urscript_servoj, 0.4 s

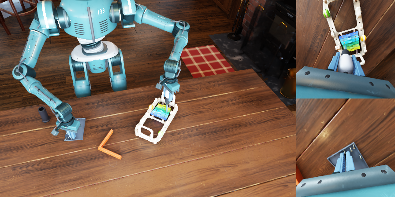R joints 51 31 -69 73 59 -80 69, 507 -202 15, 0 -1 -100, -50 -86 1, 6. L joints 72 57 -79 90 80 -86 -39, 489 334 167, 0 1 -100, -95 -31 0, 34. Torso joints 441. Base. Camera 1309 -23 1074, -66 20 -72, 26 96 2
servoj([0.8922, 0.5377, -1.2128, 1.2769, 1.0213, -1.3896, 1.2103]) # right
rq_move(241) # right
servoj([1.2483, 0.9932, -1.3741, 1.5788, 1.3883, -1.5037, -0.6830]) # left
rq_move(176) # left
set_torso([0.441])
set_base([0.000, 0.000, 0.0000])

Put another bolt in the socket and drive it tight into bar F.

servoj([0.8997, 0.5467, -1.2065, 1.2997, 1.0260, -1.4083, 1.2182]) # right
rq_move(254) # right
servoj([1.2495, 0.9939, -1.3734, 1.5809, 1.3879, -1.5051, -0.6818]) # left
rq_move(255) # left
set_base([0.000, 0.000, -0.0001])
